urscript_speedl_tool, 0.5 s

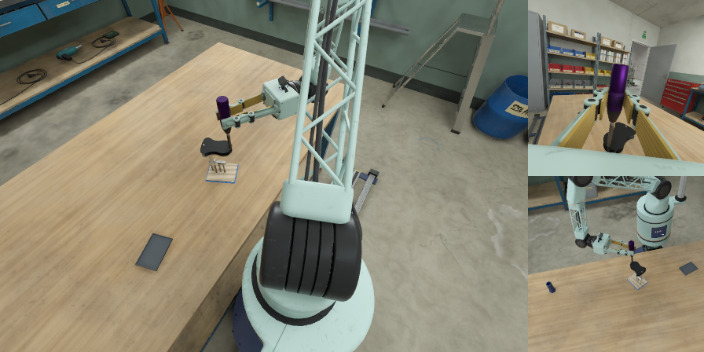R -121 523 602, -88 1 -47, -47 0 88, 35. Base. Camera 825, 0 81 58, 100 0 0

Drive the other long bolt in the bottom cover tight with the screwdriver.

speedl(in_tool([-0.003, 0.000, 0.001, 0.00, 0.00, 0.00]), a=5)
rq_move(220)
set_base([0.000, 0.000, 0.000])
